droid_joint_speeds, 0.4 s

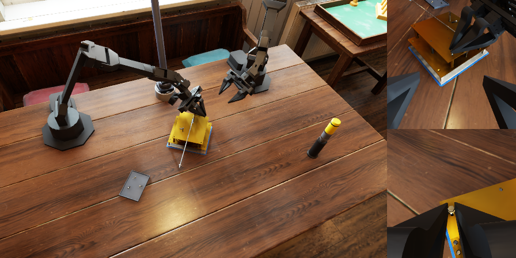R joints 81 29 89 -55 38 81, 251 80 84, 58 45 -68, 61 -79 0, 6. L joints 39 -23 148 81 32 -105, 237 189 139, 17 -81 -56, -98 -20 -1, 60. Camera 937 -359 1001, -54 31 -78, 42 91 7

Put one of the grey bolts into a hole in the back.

[0.00, 0.00, 0.01, -0.02, 0.00, 0.02, 1.00, 0.00, 0.00, 0.00, 0.00, 0.00, 0.00, 0.10]
